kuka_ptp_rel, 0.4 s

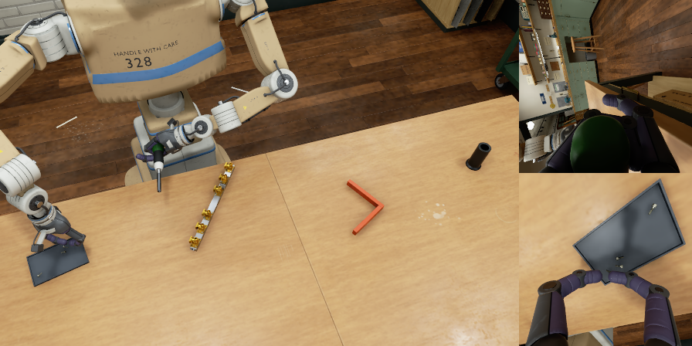R joints 101 48 -119 83 -65 10 -113, 439 -402 34, 4 7 -100, -53 -85 -8, 7, tips 0 -12 130, 0 12 130. L joints 52 11 -81 97 -37 -1 46, 239 -151 68, -23 -88 -42, 12 41 -91, 0, tips 0 4 140, 0 19 67. Torso joints 434. Base. Camera 1150 -151 1131, -54 24 -81, 40 92 1

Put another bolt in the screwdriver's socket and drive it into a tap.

R: PTP_REL {A1 0.41, A2 -1.95, A3 -4.46, A4 -3.52, A5 0.82, A6 1.23, A7 -18.11}
R: GRIP(7.6)
